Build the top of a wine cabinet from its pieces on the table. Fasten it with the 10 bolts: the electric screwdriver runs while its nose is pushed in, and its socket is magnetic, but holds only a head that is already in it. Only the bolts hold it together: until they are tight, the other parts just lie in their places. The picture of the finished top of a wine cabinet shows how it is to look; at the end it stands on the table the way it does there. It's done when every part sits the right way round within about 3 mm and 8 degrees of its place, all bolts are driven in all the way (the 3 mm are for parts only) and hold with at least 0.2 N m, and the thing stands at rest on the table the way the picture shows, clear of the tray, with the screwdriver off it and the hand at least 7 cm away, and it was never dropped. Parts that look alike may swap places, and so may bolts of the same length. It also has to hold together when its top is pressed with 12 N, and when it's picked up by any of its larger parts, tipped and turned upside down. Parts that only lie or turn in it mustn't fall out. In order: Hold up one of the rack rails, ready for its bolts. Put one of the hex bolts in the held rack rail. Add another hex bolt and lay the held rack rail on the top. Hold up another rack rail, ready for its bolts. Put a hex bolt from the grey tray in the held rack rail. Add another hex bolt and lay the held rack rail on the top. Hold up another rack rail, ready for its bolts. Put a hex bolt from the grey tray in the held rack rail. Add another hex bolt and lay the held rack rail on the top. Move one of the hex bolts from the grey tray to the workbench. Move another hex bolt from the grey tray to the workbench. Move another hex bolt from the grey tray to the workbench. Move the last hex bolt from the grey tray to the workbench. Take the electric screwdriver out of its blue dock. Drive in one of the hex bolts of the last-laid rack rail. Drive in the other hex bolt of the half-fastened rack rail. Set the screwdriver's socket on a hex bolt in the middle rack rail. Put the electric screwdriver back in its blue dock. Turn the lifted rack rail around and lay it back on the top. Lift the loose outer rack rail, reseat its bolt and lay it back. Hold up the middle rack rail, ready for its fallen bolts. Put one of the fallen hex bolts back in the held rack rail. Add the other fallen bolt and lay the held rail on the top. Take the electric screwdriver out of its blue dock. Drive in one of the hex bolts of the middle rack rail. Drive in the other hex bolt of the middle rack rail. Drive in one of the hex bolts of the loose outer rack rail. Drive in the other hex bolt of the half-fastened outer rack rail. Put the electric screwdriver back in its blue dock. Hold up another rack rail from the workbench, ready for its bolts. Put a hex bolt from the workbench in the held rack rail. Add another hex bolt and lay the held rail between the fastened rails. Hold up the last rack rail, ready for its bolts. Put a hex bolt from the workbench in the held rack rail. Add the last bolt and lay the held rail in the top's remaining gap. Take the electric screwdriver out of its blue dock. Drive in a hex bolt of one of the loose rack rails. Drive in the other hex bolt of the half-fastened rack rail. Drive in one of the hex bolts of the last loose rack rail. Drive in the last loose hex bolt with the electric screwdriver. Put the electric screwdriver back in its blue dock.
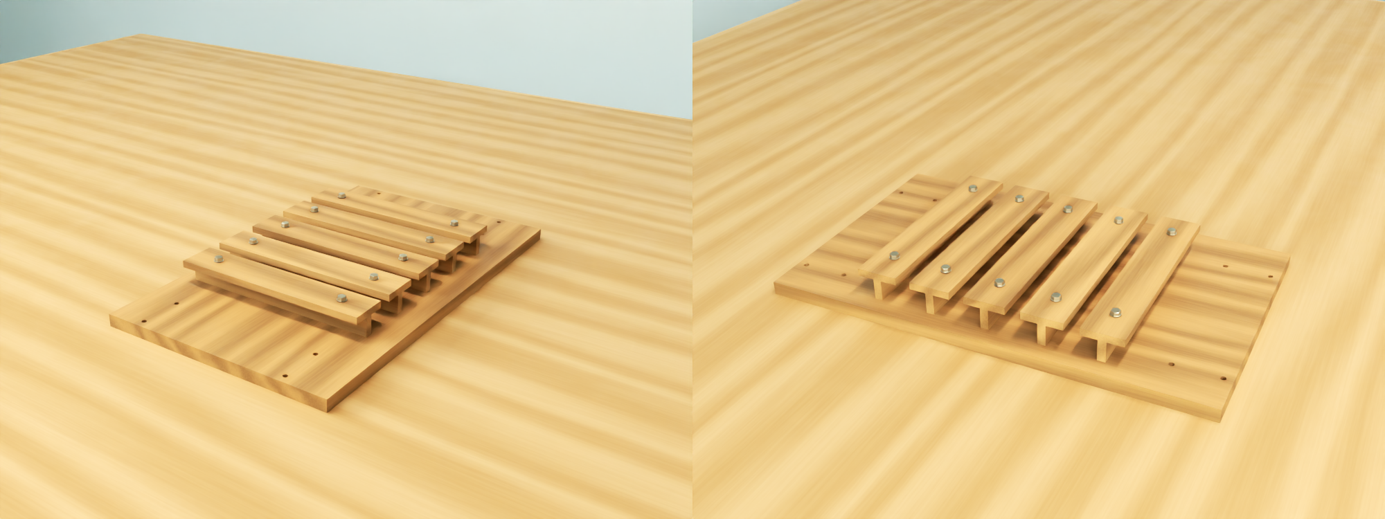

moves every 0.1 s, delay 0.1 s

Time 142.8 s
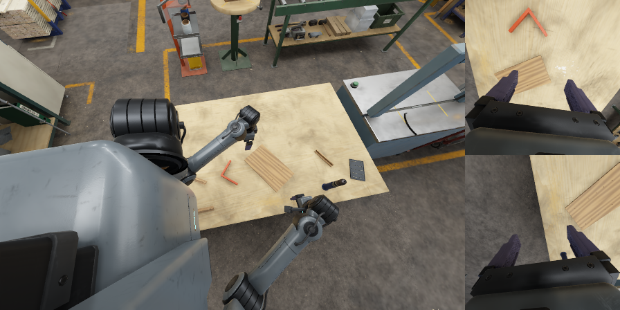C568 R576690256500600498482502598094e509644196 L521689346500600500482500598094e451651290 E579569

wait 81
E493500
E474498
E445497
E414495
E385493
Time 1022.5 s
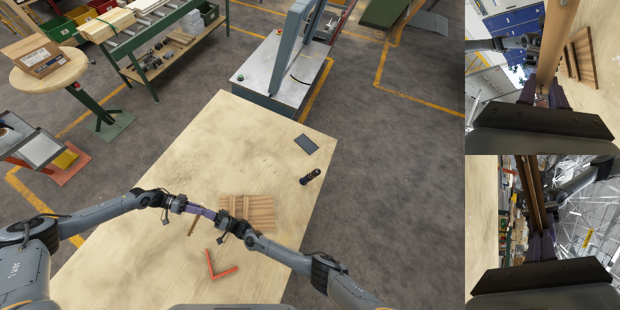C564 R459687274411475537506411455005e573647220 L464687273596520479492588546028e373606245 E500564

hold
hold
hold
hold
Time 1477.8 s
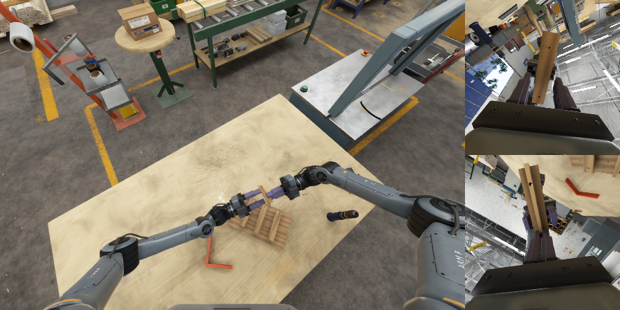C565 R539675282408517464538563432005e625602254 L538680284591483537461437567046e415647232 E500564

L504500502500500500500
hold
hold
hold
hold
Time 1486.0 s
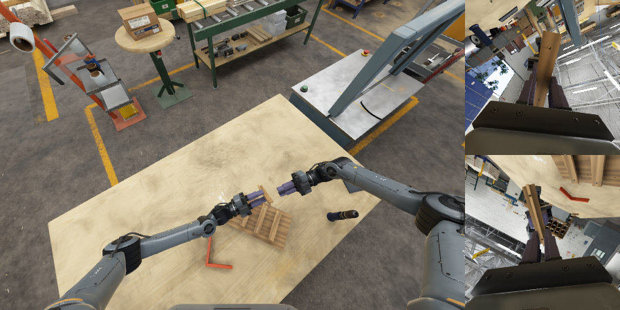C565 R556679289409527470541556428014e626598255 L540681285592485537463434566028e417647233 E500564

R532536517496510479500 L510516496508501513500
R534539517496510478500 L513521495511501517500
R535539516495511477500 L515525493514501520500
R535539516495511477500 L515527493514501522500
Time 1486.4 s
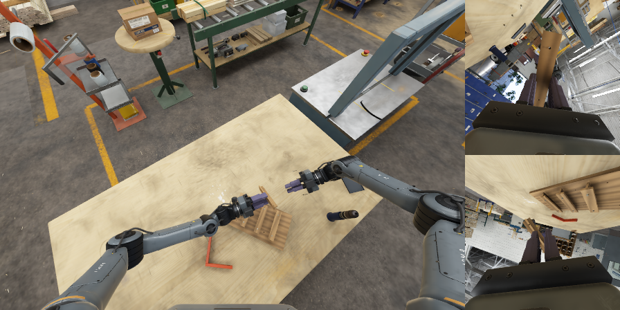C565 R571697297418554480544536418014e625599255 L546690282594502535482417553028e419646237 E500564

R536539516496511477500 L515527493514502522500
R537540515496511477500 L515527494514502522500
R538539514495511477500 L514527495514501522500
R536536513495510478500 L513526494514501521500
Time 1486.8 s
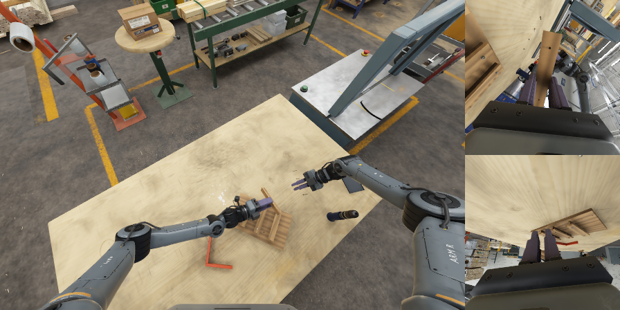C565 R587715303438578488538515409014e620603258 L552703280590526535513407534028e425645242 E500564

R533533512496509480500 L512523495513501519500e520499508
R526526511497507484500 L510519496510501515500
R518518508498505488500 L507513498507501511500
R509510505499503493500 L503507499503500506500
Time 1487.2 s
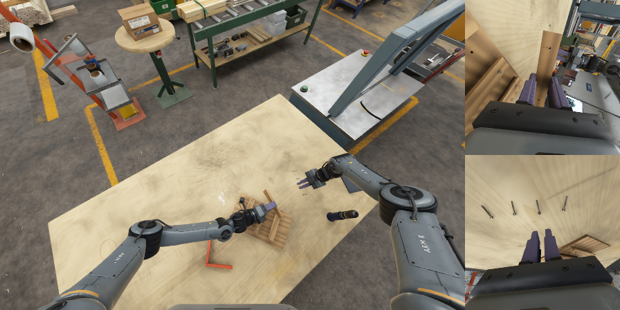C565 R600726308457590489529502404014e612608263 L556712278583540539535408518028e433645244 E500564

R503504501 L501502499501500502500
hold
hold
hold
hold
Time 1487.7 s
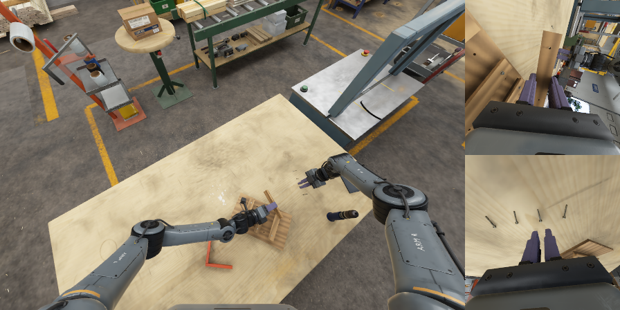C565 R600727308459591489529501404014e611609264 L557712278582541540537409517028e433645244 E500564

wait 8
R500502500
R500506500
R500510500
R500514500
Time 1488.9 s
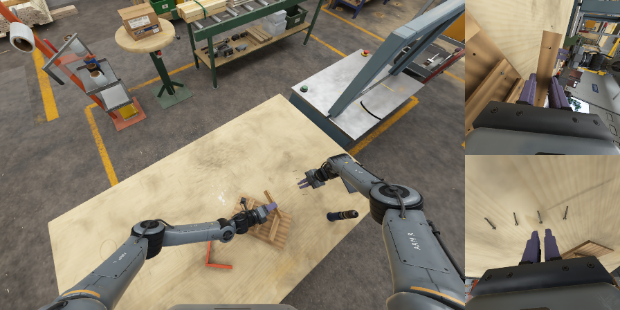C565 R600730308459591489529501404014e608611264 L557712278582541540537409517028e433645244 E500564

R500514500
R500511499
R500507500
R501505500
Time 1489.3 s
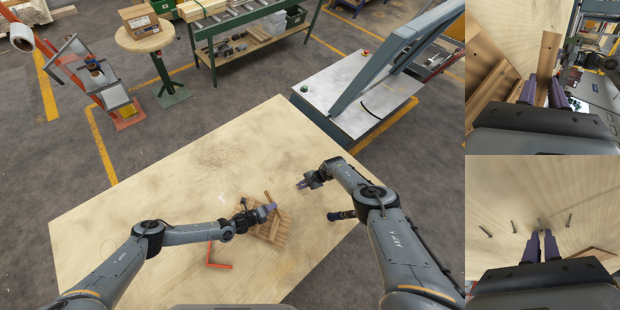C565 R600735308459591489529501404014e602617264 L557712278582541540537409517028e433645244 E500564

R500503500
hold
hold
hold
L500500500
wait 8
R500501500
R500501500500500499486
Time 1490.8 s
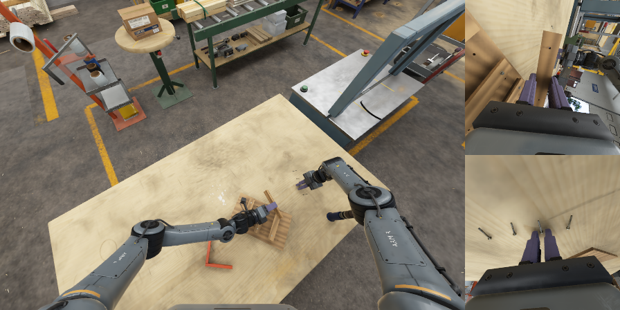C565 R600735308459591489529501404014e601617264 L557712278582541540537409517028e433645244 E500564

hold
hold
hold
hold
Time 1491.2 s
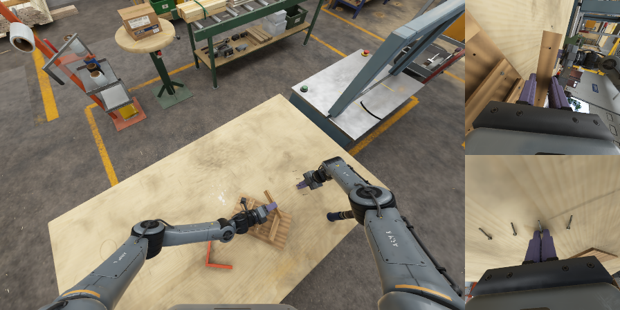C565 R600735308460591489529501404006e601617265 L557712278582541540537409517028e433645244 E500564

hold
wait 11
R500500499
R500499499
R500496500
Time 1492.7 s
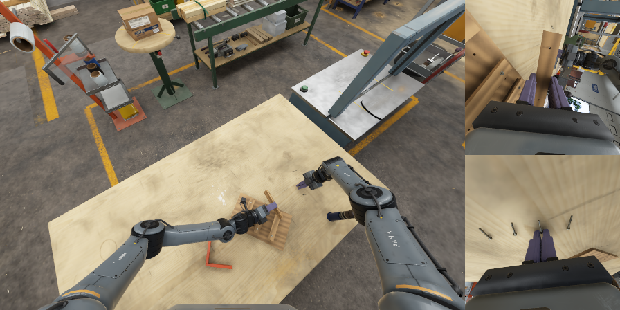C565 R600735308460591489529501404006e602617264 L557712278582541540537409517028e433645244 E500564

R498489500
R495482498500500501500
R488476495499499502500
R478473493498498504500
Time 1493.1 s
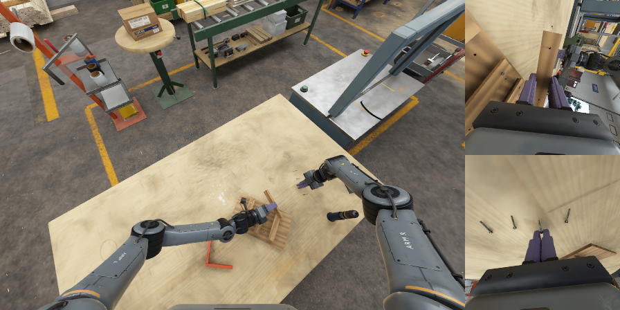C565 R599729307459591489529501404006e612609263 L557712278582541540537409517028e433645244 E500564

R467474490498497506500
R461478487498497506500
R458480486497497507500
R456480486497497507500e508491498
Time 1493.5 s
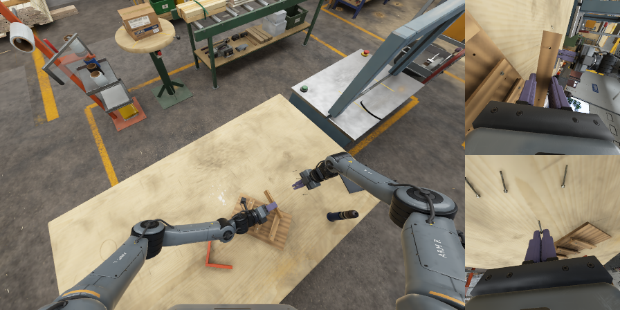C565 R584718303453587485533501406006e620603259 L557712278582541540537409517028e433645244 E500564

R456479486497497507500
R458479486497497507500
R458480486497497507500
R457480486497497507500
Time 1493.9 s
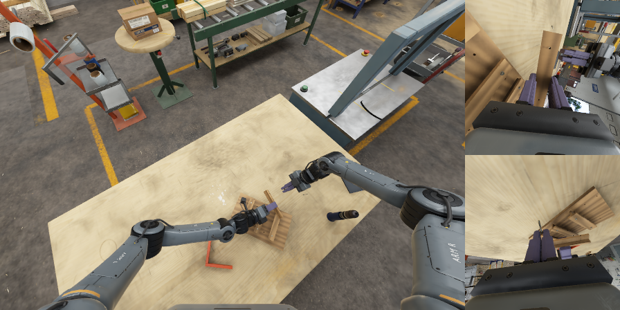C565 R565709297445581479537501407006e622600258 L557712278582541540537409517028e433645244 E500564

R457480487497497507500
R459482487497497507500
R465488488498497506500
R471496490498498504500
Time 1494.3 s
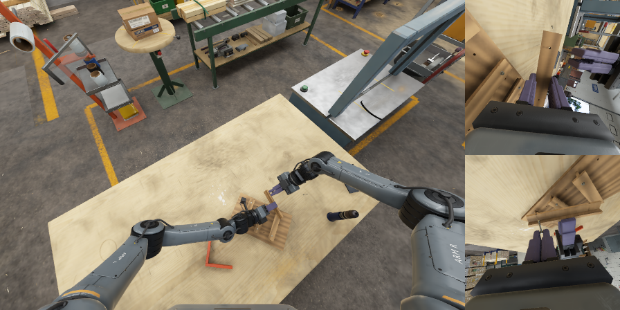C565 R546700291439574473541501409006e621601259 L557712278582541540537409517028e433645244 E500564

R479506493499499503500
R487514495
R493514497
R496511498
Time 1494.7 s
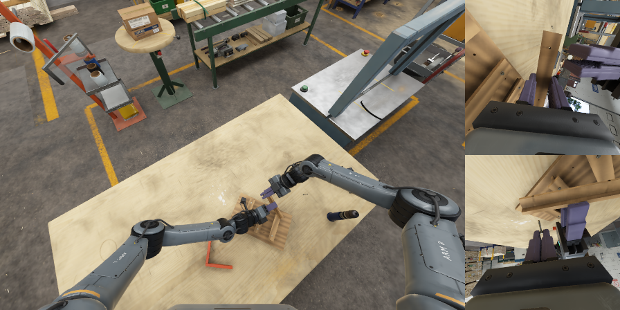C565 R538704288436571471543501410006e617606260 L557712278582541540537409517028e433645244 E500564

R498507500500500500500
hold
hold
hold
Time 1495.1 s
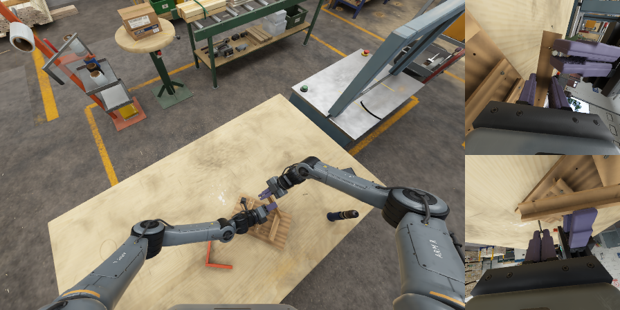C565 R537706288436571471543501410006e616607261 L557712278582541540537409517028e433645244 E500564

hold
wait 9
R502502501
R504504502
R504504502
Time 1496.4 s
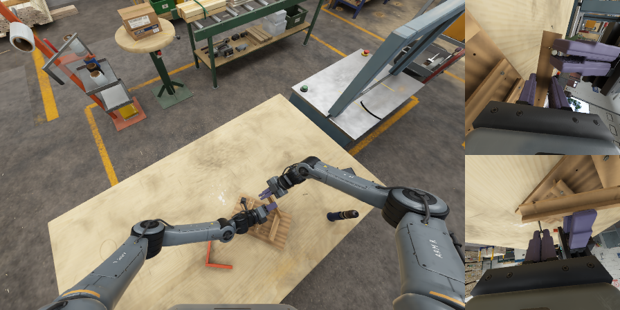C565 R538707288436571471543501410006e616607261 L557712278582541540537409517028e433645244 E500564

R503502501
R503501501
R503501502
R503501502
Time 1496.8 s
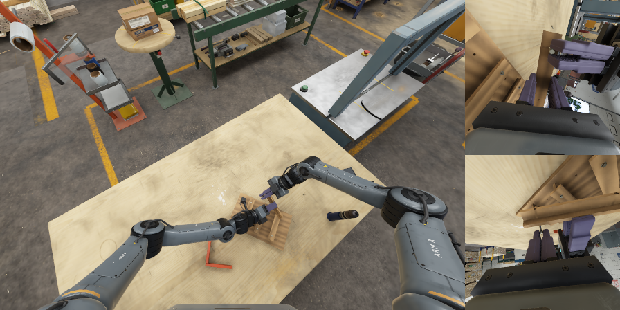C565 R539708289436571471543501410006e615607261 L557712278582541540537409517028e433645244 E500564

hold
R502501501
hold
R501500500
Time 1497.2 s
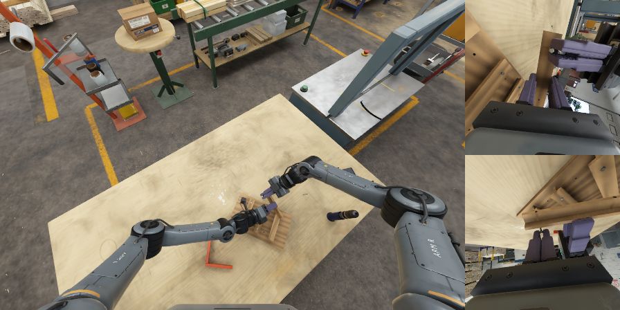C565 R540708289436571471543501410006e615607261 L557712278582541540537409517028e433645244 E500564

hold
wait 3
R502501501
R504502502
R505502502
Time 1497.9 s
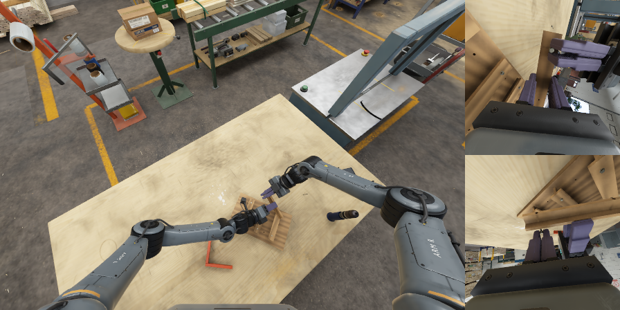C565 R541708289436571471543501410006e615607261 L557712278582541540537409517028e433645244 E500564

R506502502
R505502502
R504502502
hold
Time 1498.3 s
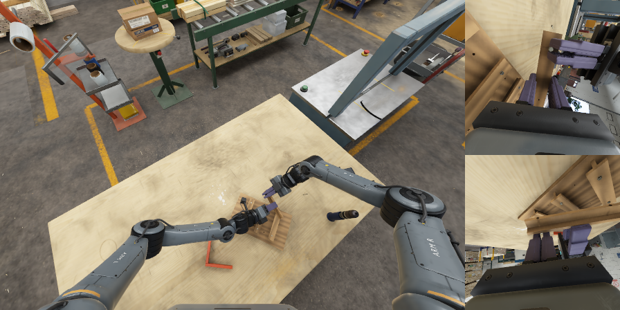C565 R543709290436571471543501410006e615607261 L557712278582541539537409517028e433645244 E500564

hold
R501500500
hold
hold
hold
R500500500500500500514
R500500500500500500508
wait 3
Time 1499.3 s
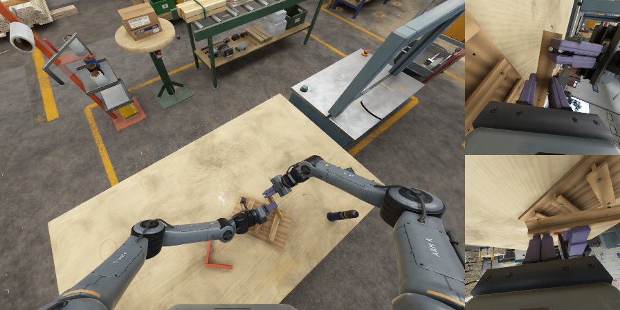C565 R543709290436571471543501410014e615607261 L557712278582541540537409517028e433645244 E500564

hold
hold
R501498500
R501496501
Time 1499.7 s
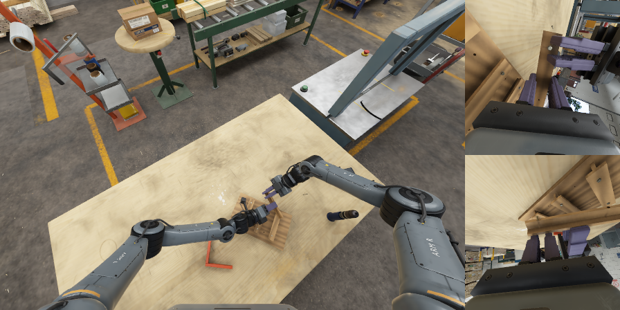C565 R543709290436571471543501410014e615607261 L557712278582541540537409517028e433645244 E500564

R504490502
R508484503500500499500
R517485504500501498500e511485498
R524490505501503497500
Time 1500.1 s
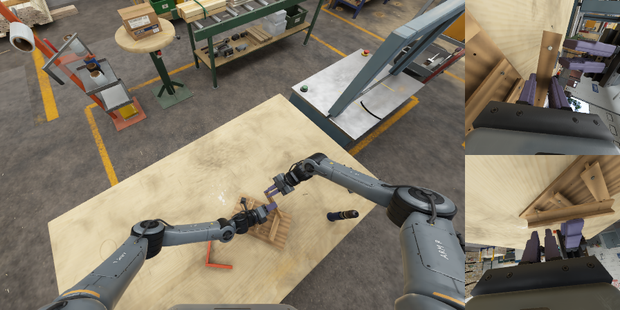C565 R547704292437572471542501409014e619603260 L557712278582541540537409517028e433645244 E500564

R533501504502504496500
R539512504502505494500
R543518503502506493500
R544521504502507493500
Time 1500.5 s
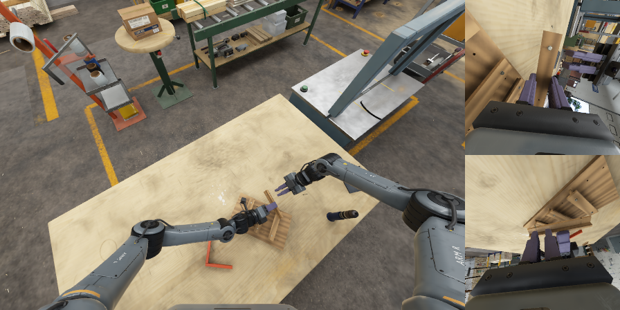C565 R564708294442578478535500406014e624601256 L557712278582541540537409517028e433645244 E500564

R545523503502507492500
R544523503502506492500
R544522504503507492500
R544521503503507492500
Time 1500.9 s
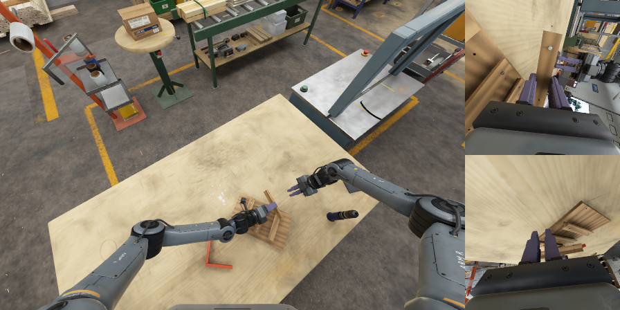C565 R584718295449585487525500403014e626602252 L557712278582541540537409517028e433645244 E500564

R542520502503506493500
R538519503502506494500
R530515503502505495500
R520510502501503496500
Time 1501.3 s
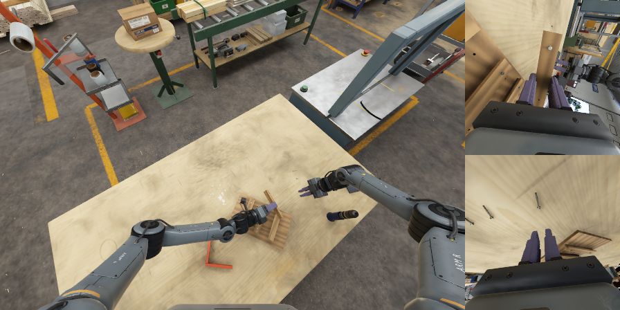C565 R600726296456590494516501401014e626605250 L557712278582541540537409517028e433645244 E500564

R511505501
R503502501
R500501500501500499500
R500500500
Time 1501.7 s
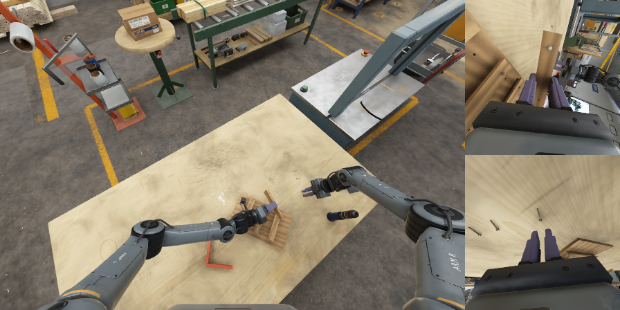C565 R603727297458591495515501401014e626606250 L557712278582541540537409517028e433645244 E500564

hold
hold
hold
hold
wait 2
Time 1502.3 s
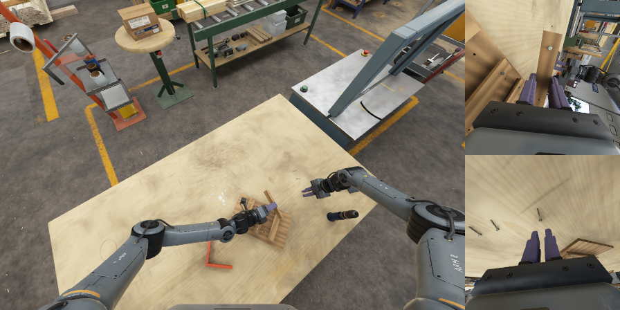C565 R603727297459591495515502401014e626605250 L557712278582541540537409517028e433645244 E500564

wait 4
R500501500
R500504500
R500507500
R501512500
R502514500
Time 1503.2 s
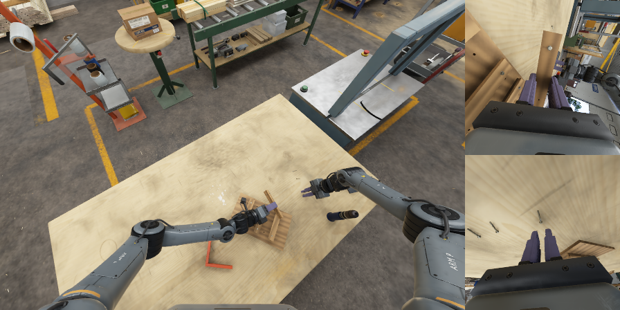C565 R604731297459591495515502401014e624608251 L557712278582541540537409517028e433645244 E500564

R501512500
R501509500
R501507500
R500504499
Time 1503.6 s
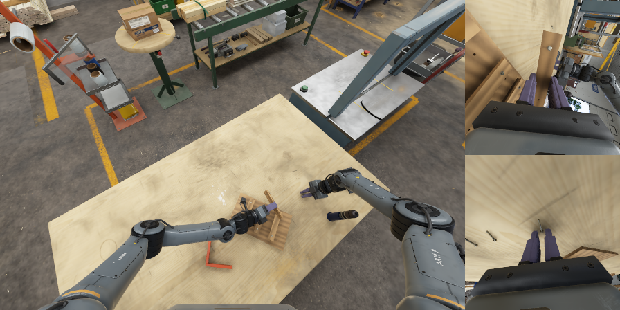C565 R604735297459591495515502401014e620611252 L557712278582541540537409517028e433645244 E500564

R499502500
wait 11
R499501500
R499501500500500500486
hold
hold
hold
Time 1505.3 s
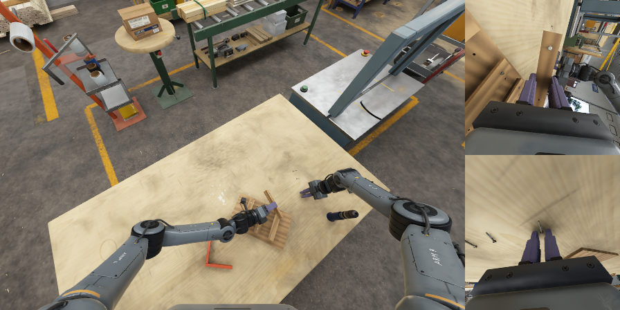C565 R604735297459591495515501401014e620611253 L557712278582541540537409517028e433645244 E500564

hold
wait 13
R499500500
R499498500
R498492499
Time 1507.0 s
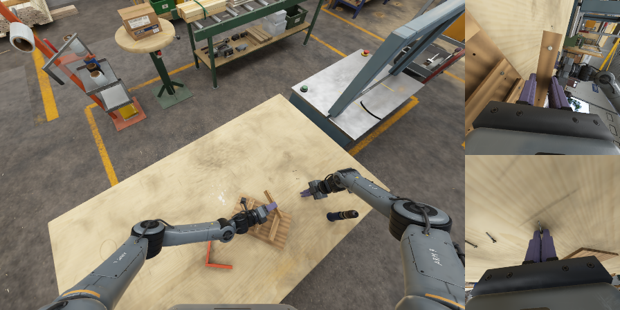C565 R604735297459591495515501401006e620611252 L557712278582541540537409517028e433645244 E500564

R497484498500499501500e513484497
R492477495499498502500
R484474490498497503500
R475474485498496505500
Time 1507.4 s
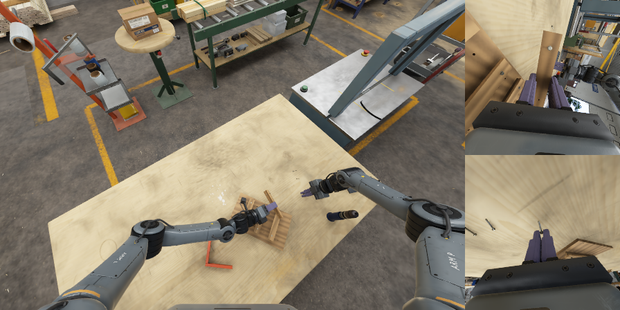C565 R600725294457590493518501402006e627604250 L557712278582541540537409517028e433645244 E500564

R467476481498495506500
R463478479498495507500
R463479477497495507500
R464480477497494507500
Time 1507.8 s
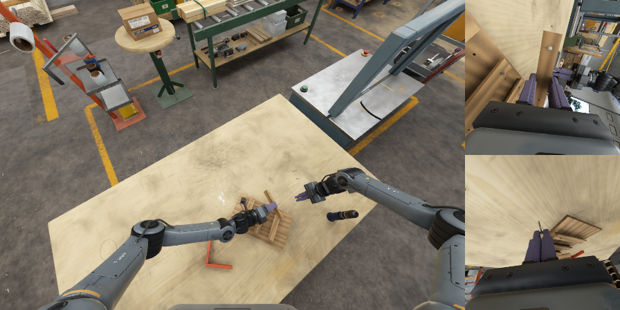C565 R584715285449585487525500403006e633599245 L557712278582541540537409517028e433645244 E500564

R463480477498494507500
R463480477497495507500
R464480476497495507500
R463480477498494508500
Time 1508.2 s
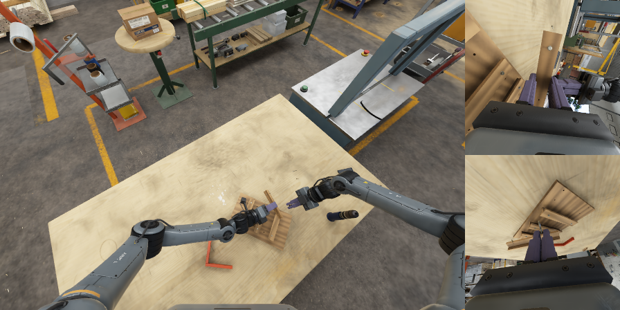C565 R568706275442579479533499406006e635597242 L557712278582541540537409517028e433645244 E500564

R464480478498494507500
R468485480498495506500e499499503
R474494484498496505500
R480504488498498504500
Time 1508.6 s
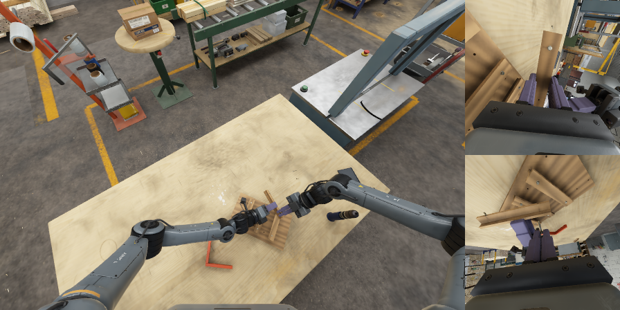C565 R554700266437573472541500409006e634597243 L557712278582541540537409517028e433645244 E500564

R487512492499499502500
R492515495
R496512497
R498507499
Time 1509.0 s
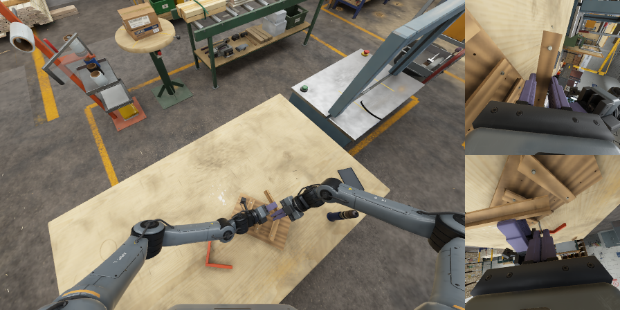C565 R549705263436571471542500409006e632601244 L557712278582541540537409517028e433645244 E500564

R499503500
R500501500
hold
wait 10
R501502501
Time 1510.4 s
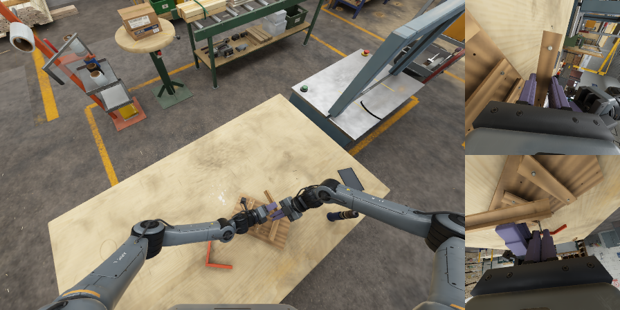C565 R549706263436572471541500409006e632602245 L557712278582541540537409517028e433645244 E500564

R502504502
R503504501
R503502501
R503502501
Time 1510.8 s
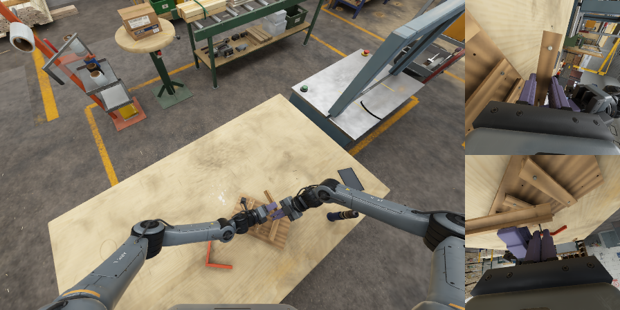C565 R550707264436572471541500409006e631602245 L557712278582541540537409517028e433645244 E500564

R502501502
R502501501
R502501501
R502501501
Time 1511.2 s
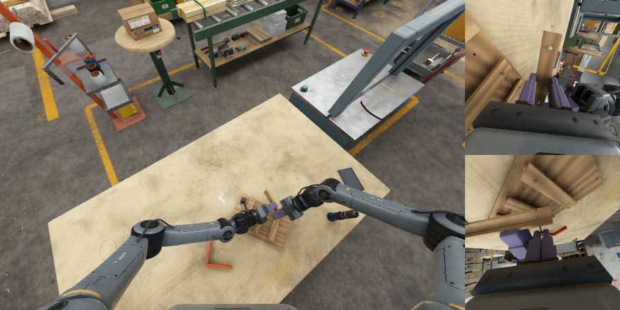C565 R551708264436572471541500409006e631602245 L557712278582541540537409517028e433645244 E500564

R502501501
hold
hold
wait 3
R502501501
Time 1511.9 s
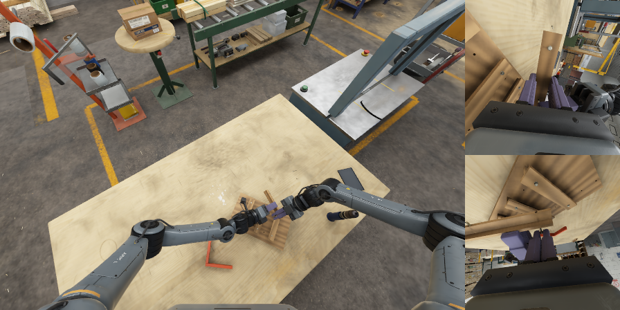C565 R552708265436572471541500409006e631602245 L557712278582541540537409517028e433645244 E500564

R504502502
R505502502
R504502502
R504502502
